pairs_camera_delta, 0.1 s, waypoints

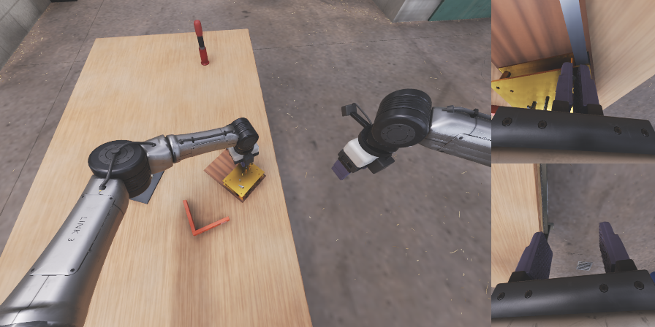R 260 6 476, 0 47 88, 90 -38 20, 60. L -7 -10 740, 0 47 88, 90 -39 21, 6. Base. Head 2 62. Camera 705, 0 -47 -88

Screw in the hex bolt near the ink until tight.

R: position x=+1 y=+0 z=+1 rotation rx=+0.0 ry=+0.0 rz=+0.1 | L: position x=+0 y=+0 z=+0 rotation rx=+0.0 ry=+19.4 rz=+36.9 grip=-2 | base forward=+0 left=+0 turn_left=+0.0 | head pan=-0.1 tilt=-0.1
